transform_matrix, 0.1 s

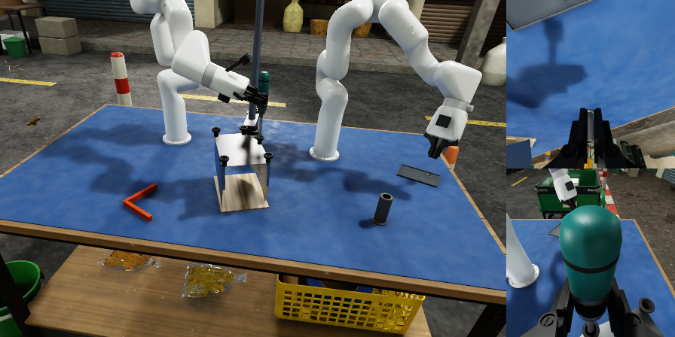R 358 72 340, 0 94 -34, 100 0 0, 34. L 261 679 168, 35 -22 -91, 66 75 8, 6. Camera 1356 196 705, -84 -11 -53, -15 99 4
right matrix: -0.002 1.000 0.002 0.358 0.344 -0.001 0.939 0.072 0.939 0.003 -0.344 0.340; gripper: 0.034
left matrix: -0.667 0.657 0.351 0.261 0.625 0.750 -0.216 0.679 -0.405 0.075 -0.911 0.168; gripper: 0.006

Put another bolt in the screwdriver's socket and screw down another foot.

right matrix: -0.002 1.000 0.002 0.358 0.342 -0.001 0.940 0.071 0.940 0.002 -0.342 0.341; gripper: 0.024
left matrix: -0.853 0.420 0.311 0.236 0.398 0.908 -0.133 0.702 -0.338 0.010 -0.941 0.148; gripper: 0.008
